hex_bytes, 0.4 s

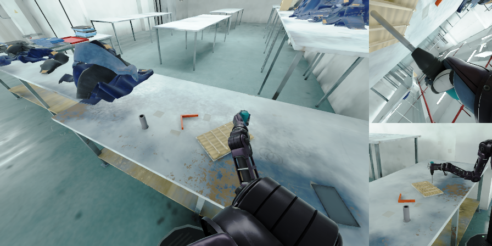R 319 431 470, 88 2 48, -48 9 87, 0, tips 15 38 101, 18 44 103, 4 39 101, -9 40 100, -22 54 92. Base. Head -34 44. Camera 631, 0 70 71, 100 0 0

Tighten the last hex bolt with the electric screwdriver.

8477FB80A7FE80B82DFFF800800800800800800800800800800800800800800800800800800800800
